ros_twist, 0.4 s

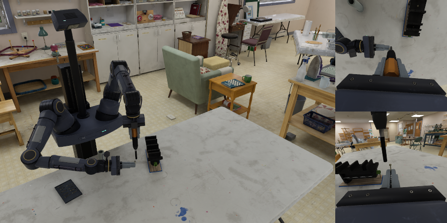R 588 55 131, 42 90 -11, 91 -42 1, 2. L 586 77 317, 0 1 -100, 43 90 0, 28. Base. Camera 1550 -423 1081, -70 52 -50, 59 81 1

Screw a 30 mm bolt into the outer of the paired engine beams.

right_twist: {linear: {x: -0.013, y: 0.032, z: -0.006}, angular: {x: 0.11, y: 0.00, z: 0.00}}
right_gripper: {position: 0.000}
left_twist: {linear: {x: 0.000, y: 0.001, z: 0.000}, angular: {x: 0.00, y: 0.00, z: 0.00}}
left_gripper: {position: 0.000}
cmd_vel: {linear: {x: 0.000, y: 0.000}, angular: {z: 0.000}}
